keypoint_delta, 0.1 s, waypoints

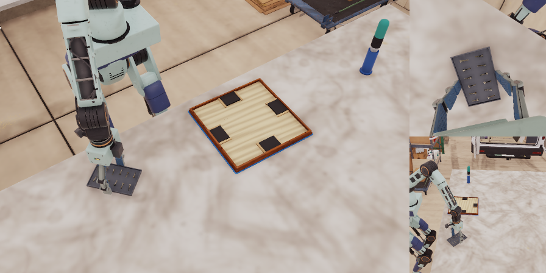R -296 1071 715, 0 100 0, 24 0 97, 96. Base. Camera 1099, -1 78 63, 100 1 0

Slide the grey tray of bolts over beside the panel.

R555497524484500518515499485 B500500500
